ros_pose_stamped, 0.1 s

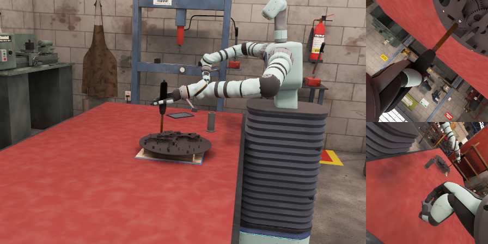R 439 -280 152, 0 0 -100, 0 100 0, 1, tips 15 29 90, 15 50 92, 6 37 62. L 572 522 208, 64 76 -13, -73 65 23, 0, tips 20 -58 97, 16 -61 104, 4 -33 102. Base. Camera 225 1936 501, 15 -96 -25, -98 -17 5
right_pose: {position: {x: 0.4393, y: -0.2803, z: 0.1515}, orientation: {x: -0.002, y: 1.000, z: -0.001, w: 0.000}}
right_gripper: {position: 0.0014}
right_thumb: {thumb_x: 0.0145, thumb_y: 0.0291, thumb_z: 0.0902}
right_index: {index_x: 0.0154, index_y: 0.0497, index_z: 0.0919}
right_middle: {middle_x: 0.0056, middle_y: 0.0366, middle_z: 0.0620}
left_pose: {position: {x: 0.5719, y: 0.5219, z: 0.2078}, orientation: {x: -0.238, y: 0.712, z: 0.346, w: 0.563}}
left_gripper: {position: 0.0000}
left_thumb: {thumb_x: 0.0196, thumb_y: -0.0578, thumb_z: 0.0968}
left_index: {index_x: 0.0163, index_y: -0.0612, index_z: 0.1045}
left_middle: {middle_x: 0.0042, middle_y: -0.0330, middle_z: 0.1023}
base: {forward: 0.0000, left: 0.0000, turn_left: 0.000}

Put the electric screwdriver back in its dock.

right_pose: {position: {x: 0.4390, y: -0.2806, z: 0.1516}, orientation: {x: -0.002, y: 1.000, z: -0.001, w: 0.000}}
right_gripper: {position: 0.0013}
right_thumb: {thumb_x: 0.0146, thumb_y: 0.0295, thumb_z: 0.0910}
right_index: {index_x: 0.0152, index_y: 0.0488, index_z: 0.0911}
right_middle: {middle_x: 0.0056, middle_y: 0.0366, middle_z: 0.0621}
left_pose: {position: {x: 0.5717, y: 0.5216, z: 0.2085}, orientation: {x: -0.238, y: 0.713, z: 0.345, w: 0.562}}
left_thumb: {thumb_x: 0.0217, thumb_y: -0.0758, thumb_z: 0.0818}
left_index: {index_x: 0.0172, index_y: -0.0498, index_z: 0.1025}
left_middle: {middle_x: 0.0042, middle_y: -0.0305, middle_z: 0.1010}
base: {forward: 0.0000, left: -0.0002, turn_left: 0.000}
